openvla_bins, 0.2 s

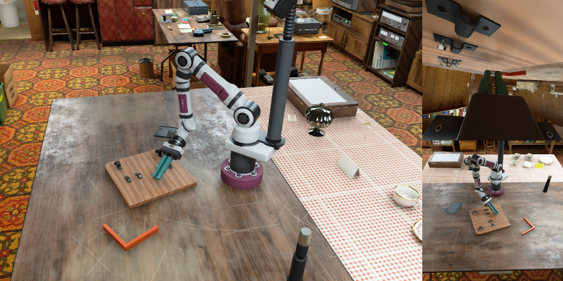R -206 136 1450, -45 82 -37, 86 29 -41, 8. Camera 932, 3 -85 -52

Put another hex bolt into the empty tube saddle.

128 127 127 128 128 128 1
